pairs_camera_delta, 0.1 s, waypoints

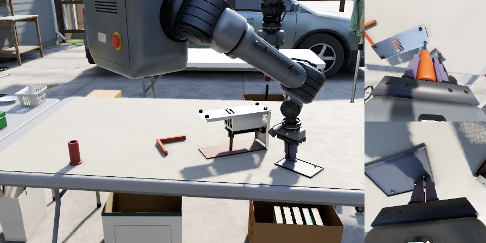R 417 134 1384, 11 90 42, -60 -27 75, 10. L 330 -220 1372, 2 93 36, 98 5 -19, 35. Base. Camera 642, -2 -93 -36

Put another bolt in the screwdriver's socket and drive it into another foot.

R: position x=+0 y=+1 z=+0 rotation rx=+0.2 ry=-0.7 rz=-0.3 grip=-10 | L: position x=+0 y=+0 z=+0 rotation rx=+0.1 ry=+0.5 rz=+0.2 grip=-10 | base forward=+0 left=+0 turn_left=+0.0
